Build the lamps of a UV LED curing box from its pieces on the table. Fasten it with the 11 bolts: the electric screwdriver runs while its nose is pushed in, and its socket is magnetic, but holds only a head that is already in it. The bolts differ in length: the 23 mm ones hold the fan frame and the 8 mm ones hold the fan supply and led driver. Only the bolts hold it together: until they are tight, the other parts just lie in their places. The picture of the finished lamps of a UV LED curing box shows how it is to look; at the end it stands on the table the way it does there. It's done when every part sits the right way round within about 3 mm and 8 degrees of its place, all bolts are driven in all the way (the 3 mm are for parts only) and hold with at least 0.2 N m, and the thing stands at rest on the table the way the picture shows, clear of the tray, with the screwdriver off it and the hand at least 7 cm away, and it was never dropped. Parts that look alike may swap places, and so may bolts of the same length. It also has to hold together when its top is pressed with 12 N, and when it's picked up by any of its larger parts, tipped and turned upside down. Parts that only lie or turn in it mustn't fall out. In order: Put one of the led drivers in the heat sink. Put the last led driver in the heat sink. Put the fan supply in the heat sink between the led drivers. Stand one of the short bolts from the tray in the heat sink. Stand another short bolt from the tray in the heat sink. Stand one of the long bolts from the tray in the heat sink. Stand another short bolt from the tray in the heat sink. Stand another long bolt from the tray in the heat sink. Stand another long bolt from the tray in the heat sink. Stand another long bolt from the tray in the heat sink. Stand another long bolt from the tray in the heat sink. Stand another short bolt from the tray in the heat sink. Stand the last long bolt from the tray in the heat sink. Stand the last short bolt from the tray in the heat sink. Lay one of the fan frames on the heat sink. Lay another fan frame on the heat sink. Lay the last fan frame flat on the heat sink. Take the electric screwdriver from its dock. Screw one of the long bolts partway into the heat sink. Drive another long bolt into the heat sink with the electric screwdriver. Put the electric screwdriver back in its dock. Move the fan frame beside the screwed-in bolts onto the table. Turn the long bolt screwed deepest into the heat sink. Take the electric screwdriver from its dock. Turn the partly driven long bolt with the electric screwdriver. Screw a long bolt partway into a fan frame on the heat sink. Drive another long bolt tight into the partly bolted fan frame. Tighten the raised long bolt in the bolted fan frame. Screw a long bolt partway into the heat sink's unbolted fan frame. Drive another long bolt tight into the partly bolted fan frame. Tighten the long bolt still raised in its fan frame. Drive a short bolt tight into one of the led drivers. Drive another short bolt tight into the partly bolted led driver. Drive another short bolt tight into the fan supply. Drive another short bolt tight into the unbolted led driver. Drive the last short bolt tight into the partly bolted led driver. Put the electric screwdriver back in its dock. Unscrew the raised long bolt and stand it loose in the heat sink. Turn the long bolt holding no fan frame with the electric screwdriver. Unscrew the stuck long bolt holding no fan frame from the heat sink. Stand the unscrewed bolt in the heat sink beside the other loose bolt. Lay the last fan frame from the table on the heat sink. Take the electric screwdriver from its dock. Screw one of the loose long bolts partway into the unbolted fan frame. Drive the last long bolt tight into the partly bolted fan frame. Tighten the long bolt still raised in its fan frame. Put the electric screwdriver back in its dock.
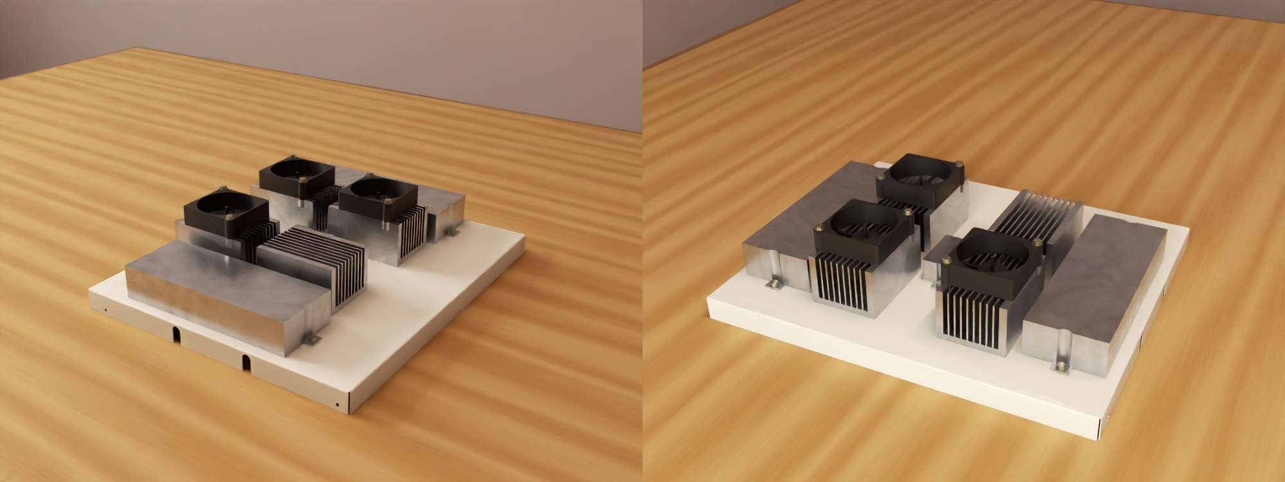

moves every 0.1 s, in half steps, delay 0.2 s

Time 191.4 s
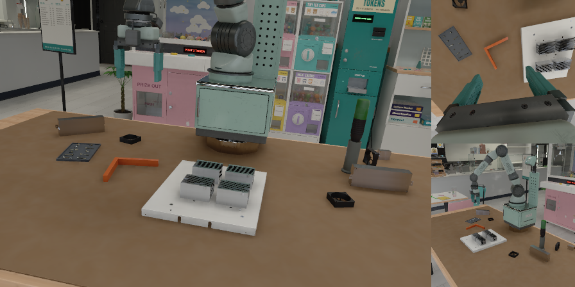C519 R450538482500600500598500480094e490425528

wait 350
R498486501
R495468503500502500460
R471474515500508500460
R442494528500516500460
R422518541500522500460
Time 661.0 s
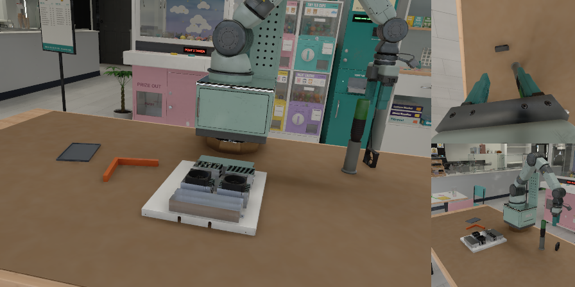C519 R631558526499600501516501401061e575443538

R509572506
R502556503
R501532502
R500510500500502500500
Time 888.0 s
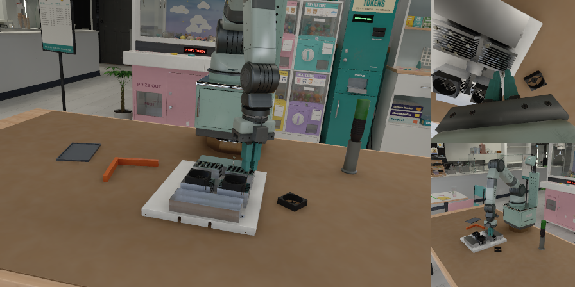C519 R526586457500600501598500518011e521451485

R500500500500606500500
R500500500500606500500
R500500500500606500500
R500500500500608500500
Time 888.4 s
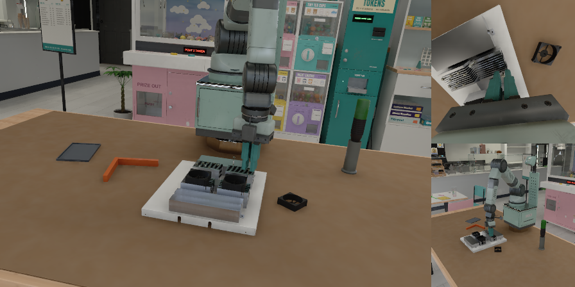C519 R526586457500600501583500445011e526451485

R500500500500606500500
R500500500500604500500
R500500500500604500500
R500500500500592500500
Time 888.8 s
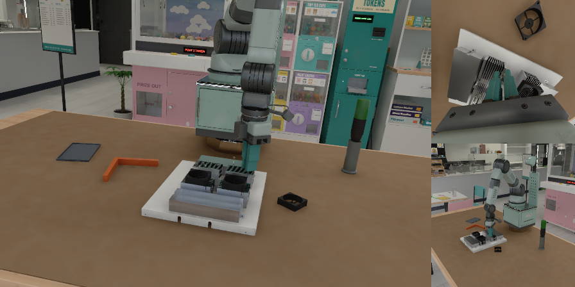C519 R526586457501600500522500402011e533452486

R500500500500572500500
R502500499500554500500
R500500500500538500500
R500500500500518500500
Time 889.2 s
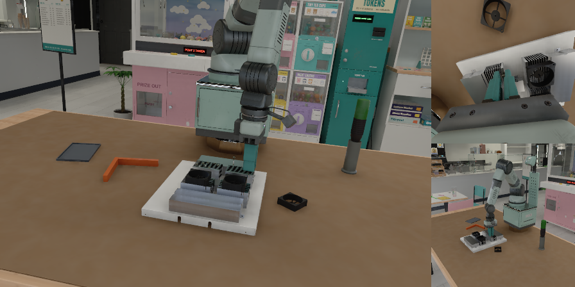C519 R526586457501600500462501408011e538453487

hold
hold
hold
hold
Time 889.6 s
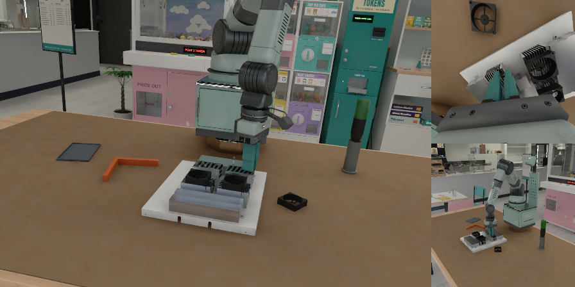C519 R526586456501600500451501413011e539453487

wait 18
R499502498500500500489
hold
hold
hold
hold
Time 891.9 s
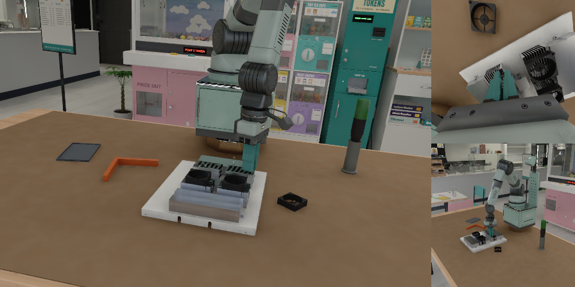C519 R526586456501600500451501413005e539453487

R500500500500490500500
R498500501500476500500
R500500500500458500500
R500500500500442500500
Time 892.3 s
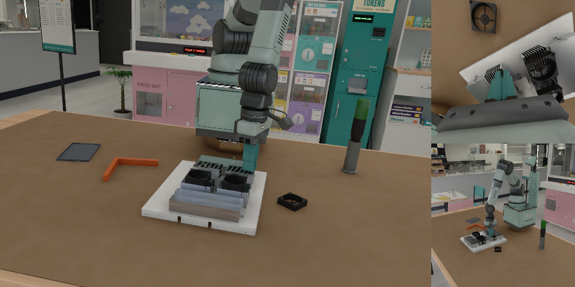C519 R526586456501600500455501410005e538453487

R500500500500420500500
R500500500500404500500
R500500500500394500500
R498500501500394500500
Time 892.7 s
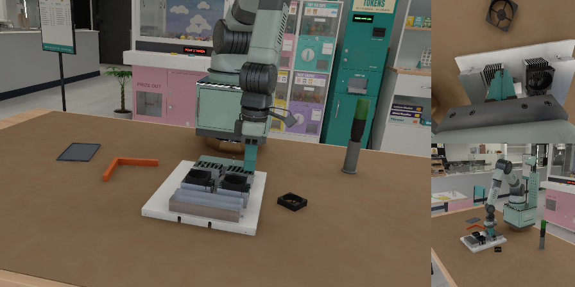C519 R526586457501600501501501400005e533452486

R498500501500392500500
R498500501500394500500
R498500501502392499500
R498500501502392499500
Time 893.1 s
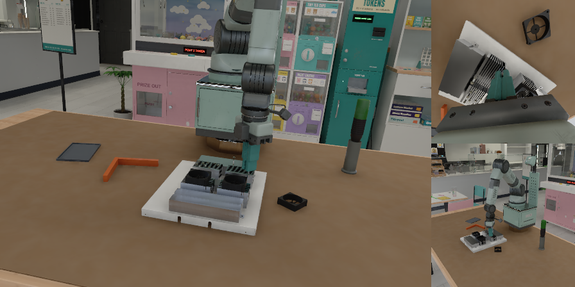C519 R526586457500600500570500428005e527451485

R498500501500392500500
R498500501501394502500
R498500501501394502500
R498500501500394500500
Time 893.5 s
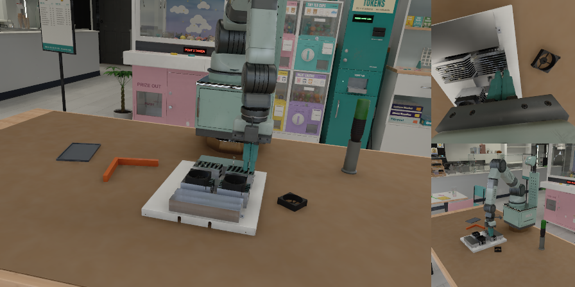C519 R526586457500600500600500497005e521451484

R498500501500392500500
R500500500500394500500
R500500500500394500500
R500500500500392500500
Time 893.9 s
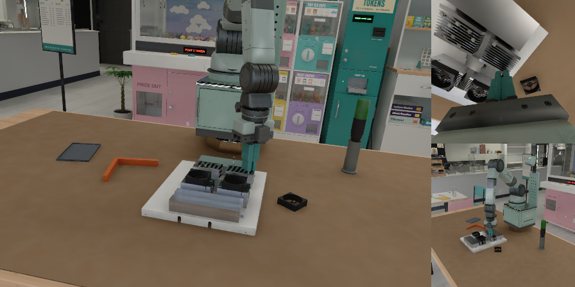C519 R526586457499600500574500567005e515452484

R500500500500392500500
R500500500500394500500
R500500500500392500500
R500500500500394500500
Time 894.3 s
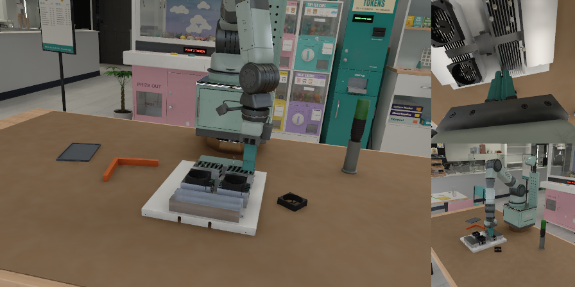C519 R526586457499600500506500600005e508453483

R500500500500394500500
R501502502500392500500
R499502503502394499500
R499502503502394499500
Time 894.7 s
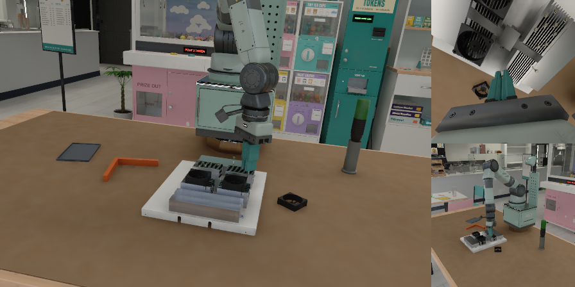C519 R526586456499600499435500576005e500455483

R498500501502394499500
R498500501500394500500
R498500501500406500500
R498502501500418500500
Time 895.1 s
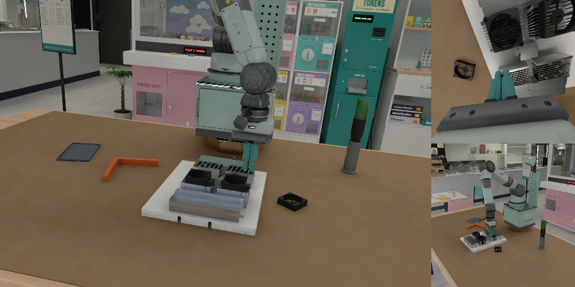C519 R526586456500600499400500510005e491458482

R498502501501436502500
R498502501501452502500
R498500501500472500500
hold
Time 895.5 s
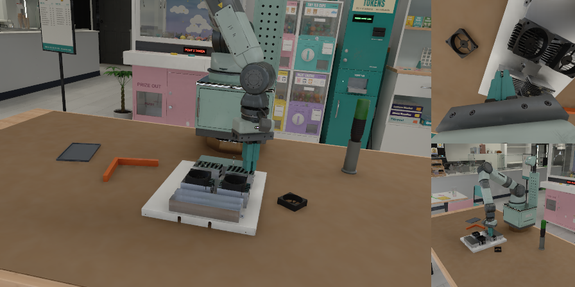C519 R526586456500600499410500456005e486461482

hold
hold
hold
hold
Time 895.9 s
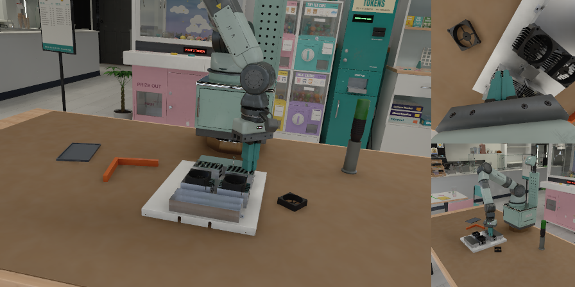C519 R526586456501600499414500449005e485461482

hold
hold
R498500501500502500515
R498500501500502500506
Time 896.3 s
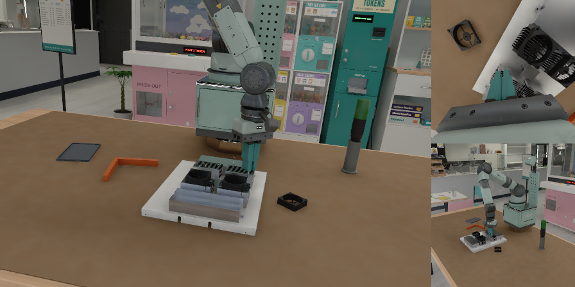C519 R526586456501600499414500449005e485461482

hold
R500500500
R500500500500504500500e496504498
R500500500500516500500
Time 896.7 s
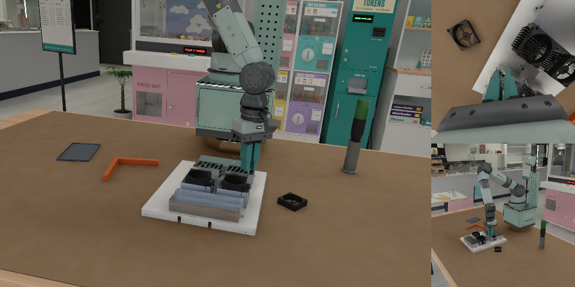C519 R526586457501600499414500449011e485461482

R500500500500534500500
R500500500500552500500
R500500500500568500500
R500500500500588500500
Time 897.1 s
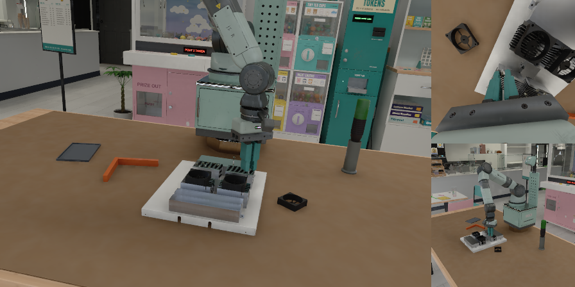C519 R526586457501600499407500464011e487460482

R500500500500600500500
R500500500500608500500
R498500501500608500500
R498500501500608500500
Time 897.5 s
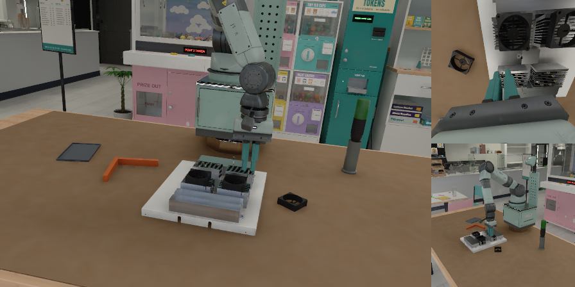C519 R526586457500600499404500526011e494457483

R500500500502608499500
R500500500502606499500
R500500500500608500500
R500500500501606502500
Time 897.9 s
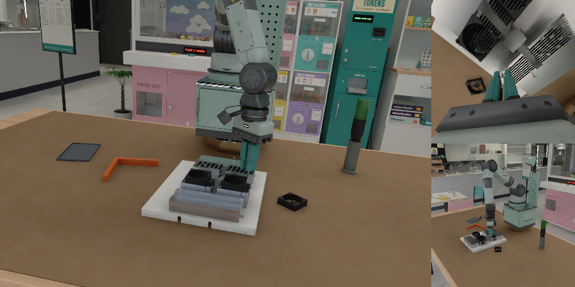C519 R526586457500600499450500586011e502454483

R500500500501606502500
R500500500500608500500
R500500500500608500500
R500500500500606500500
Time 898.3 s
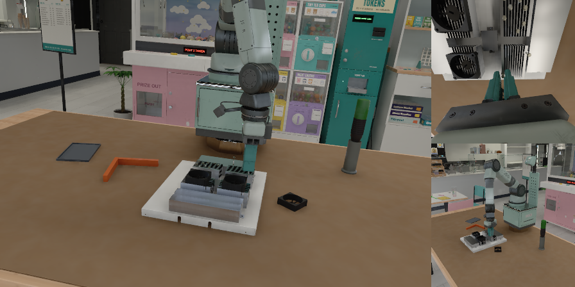C519 R526586457499600500524500597011e511452484

R500500500500604500500
R500500500500606500500
R500500500500606500500
R500500500500608500500
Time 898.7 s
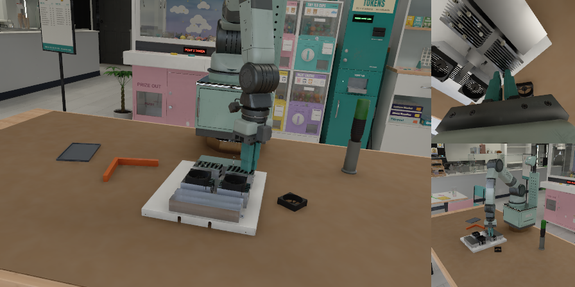C519 R526586457499600501584500554011e517451484

R500498500500608500500
R500500500500606500500
R500500500500606500500
R500500500500606500500
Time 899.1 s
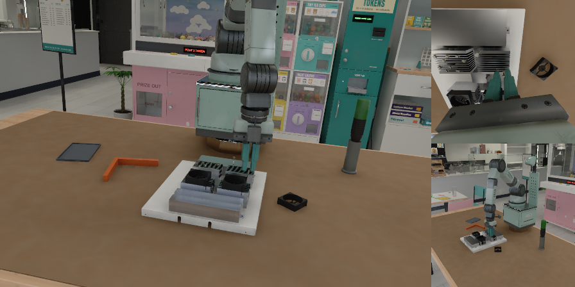C519 R526586457500600501598500479011e523451485

R500500500500606500500
R500500500500606500500
R500502500500606500500
R502502499500606500500
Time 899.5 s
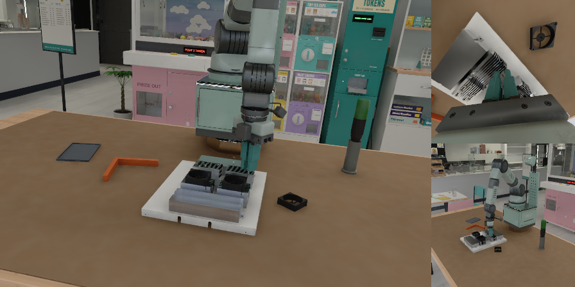C519 R526586457500600501556500417011e529451486

R502500499500602500500
R500500500500588500500
R500500500500572500500
R500500500500554500500
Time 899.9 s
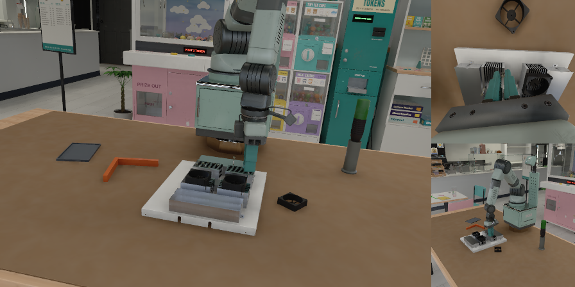C519 R526586456501600500485500401011e535452486

R500500500500538500500
R498500501500518500500
hold
hold
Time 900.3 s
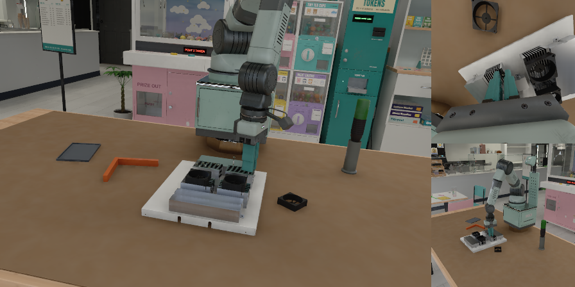C519 R526586456501600500451501413011e538453487

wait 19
R500500500500500500489
hold
hold
hold
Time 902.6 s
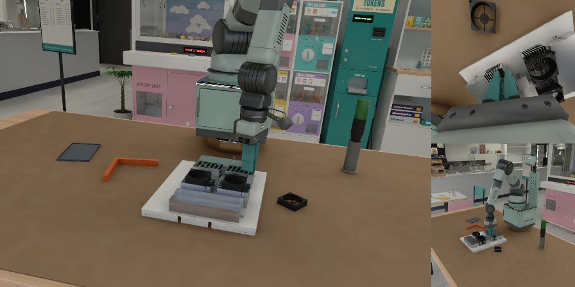C519 R526586457501600500451501413010e538453487

hold
R500500500500490500500
R500500500500474500500
R500500500500454500500
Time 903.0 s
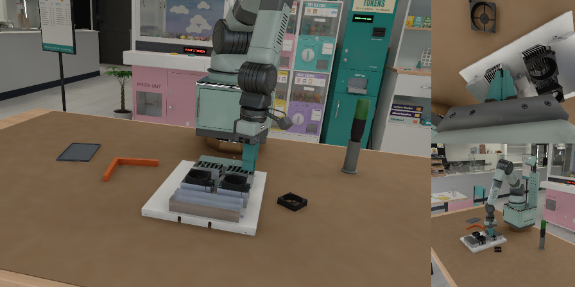C519 R526586457501600500451501413005e538453487

R500500500500438500500
R501500502500420500500
R501498502500404500500
R501498502500394500500
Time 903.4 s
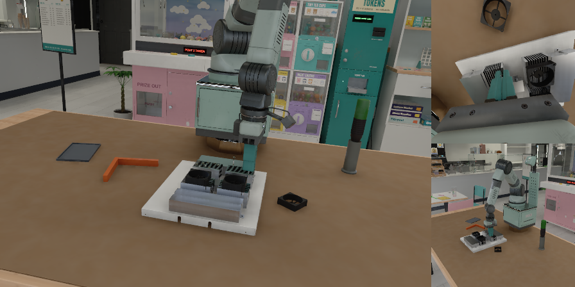C519 R526586457501600500485500401005e534452486

R501500502502394499500
R501500502502394499500
R500500500502394499500
R500500500500394500500
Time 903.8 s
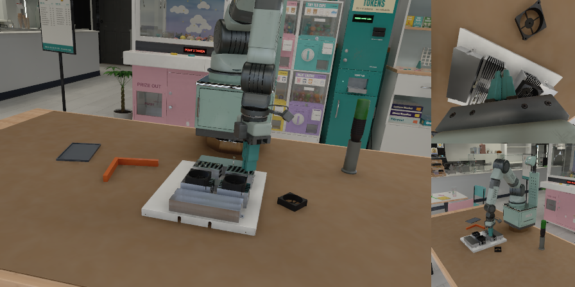C519 R526586457500600500557500418005e528451485

R500500500500394500500
R498500501500392500500
R498500501500394500500
R498500501500394500500
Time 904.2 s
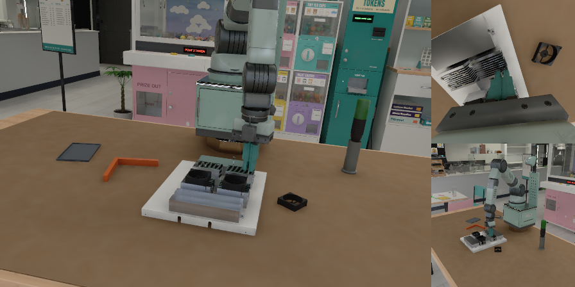C519 R526586457500600501598500480005e522451485

R497500499501392502500
R497500499501394502500
R499500498500394500500
R499500498500392500500
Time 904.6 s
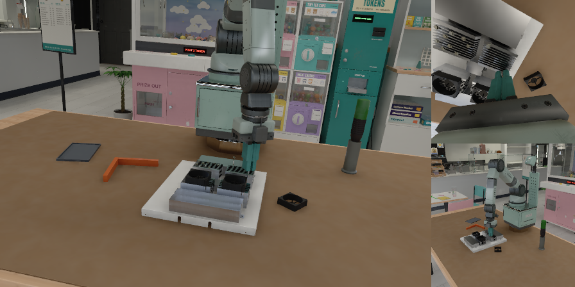C519 R526586457499600501584500554005e516451484

R499500498500394500500
R499500498500394500500e459506497
R500500500499394498500
R502500499499394498500
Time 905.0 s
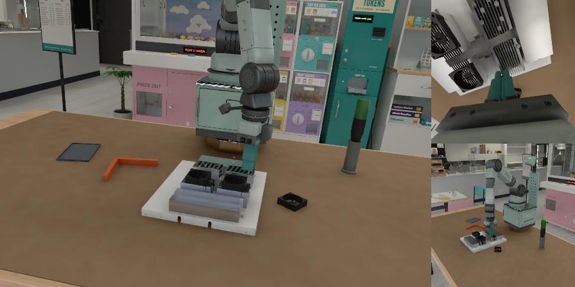C519 R526586457499600501523500597005e509452483

R502500499500392500500
R501500502500392500500
R501500502500392500500
R499500503500392500500
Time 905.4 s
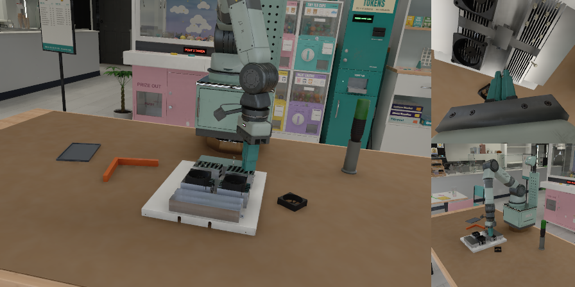C519 R526586456499600500450500586005e501455483

R499500503500394500500
R498500501502392499500
R497502502503396501500
R497500502500406500500
